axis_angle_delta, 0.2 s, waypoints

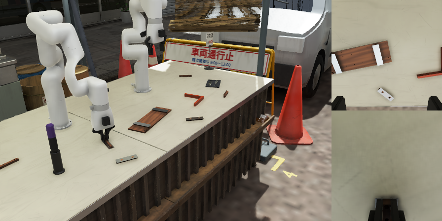R 398 -303 27, 0 -1 -100, 34 94 -1, 8. L 363 148 350, 0 0 -100, 0 100 0, 89. Camera 1492 -1143 757, -58 70 -41, 78 63 -3

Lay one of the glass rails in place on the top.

right position: 0.0 0.0 0.6; rotation: 0.14 -0.97 -0.19 0.1; gripper: 0.0
left position: 0.1 -0.1 -0.2; rotation: -0.35 0.72 0.59 1.7; gripper: 4.9
